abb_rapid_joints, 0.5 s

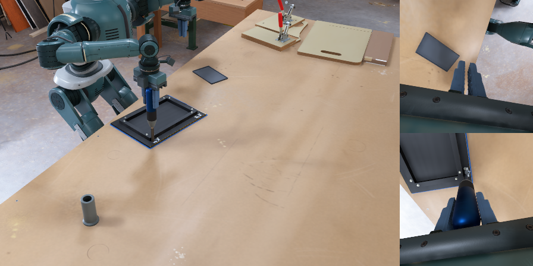R joints 116 55 -108 97 -75 93 -40, 467 -297 176, 0 -1 -100, 99 -17 0, 35. L joints 96 56 -65 132 -67 109 -9, 300 201 212, 1 0 -100, -100 0 -1, 7. Torso joints 273. Base. Camera 1247 -1395 991, -39 72 -58, 88 48 2
T_ROB_R: MoveAbsJ [116.4,55.2,-108.1,97.2,-75.4,92.5,-40.3], vmax, fine, tool0;
T_ROB_R: g_MoveTo 35.0;
T_ROB_L: MoveAbsJ [95.6,56.0,-65.3,132.4,-67.2,109.0,-9.1], vmax, fine, tool0;
T_ROB_L: g_MoveTo 7.4;
Set_torso [272.6];
Set_base [0.0,0.0,0.0];

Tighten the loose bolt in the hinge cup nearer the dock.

T_ROB_R: MoveAbsJ [116.0,55.3,-108.2,97.3,-75.5,92.1,-40.3], vmax, fine, tool0;
T_ROB_R: g_MoveTo 0.0;
T_ROB_L: MoveAbsJ [95.6,55.9,-65.3,132.2,-67.2,109.0,-9.1], vmax, fine, tool0;
T_ROB_L: g_MoveTo 8.7;
Set_base [0.0,-0.1,0.0];
